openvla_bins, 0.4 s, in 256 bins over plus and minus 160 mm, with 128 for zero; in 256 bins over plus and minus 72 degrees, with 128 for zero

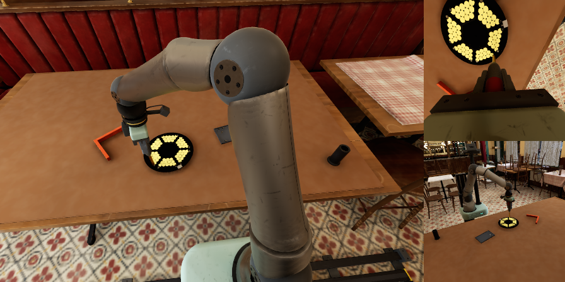R -233 18 656, -7 66 75, 35 72 -60, 30. Base. Camera 650, 0 -64 -77

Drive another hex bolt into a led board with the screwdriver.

128 130 132 128 128 128 0 128 128 128
